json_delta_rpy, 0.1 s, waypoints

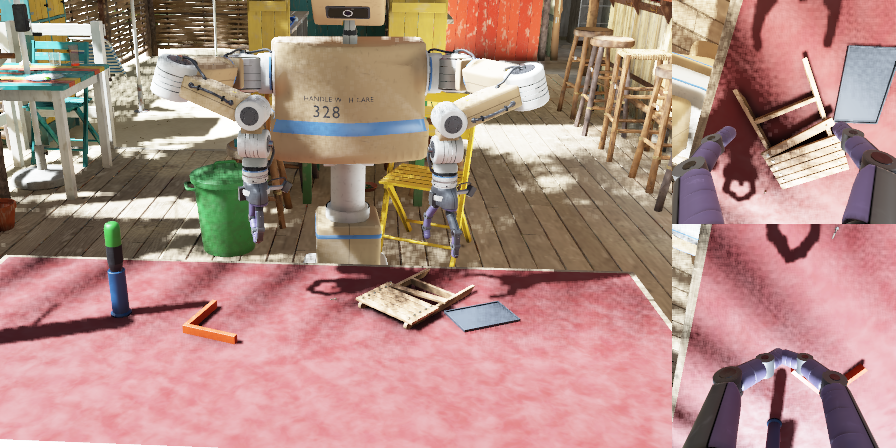R 345 -236 152, 1 0 -100, 96 29 0, 0, tips 0 -6 144, 0 1 143. L 335 209 132, 0 0 -100, 92 39 0, 106, tips 0 62 146, 0 -61 146. Base. Camera 1937 -116 828, -93 4 -37, 4 100 0

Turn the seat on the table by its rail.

{"right": {"position": {"x": 0.1, "y": -0.7, "z": 0.0}, "rotation": {"roll": 0.2, "pitch": 0.1, "yaw": 0.0}, "thumb": {"thumb_x": 0.0, "thumb_y": 17.1, "thumb_z": -9.5}, "index": {"index_x": 0.0, "index_y": -22.0, "index_z": -14.1}}, "left": {"position": {"x": 0.1, "y": -0.4, "z": 0.2}, "rotation": {"roll": -0.1, "pitch": 0.1, "yaw": 0.3}, "thumb": {"thumb_x": 0.0, "thumb_y": -0.3, "thumb_z": -0.8}, "index": {"index_x": 0.0, "index_y": -0.4, "index_z": -0.1}}, "base": {"forward": 4.5, "left": 14.6, "turn_left": -8.7}}
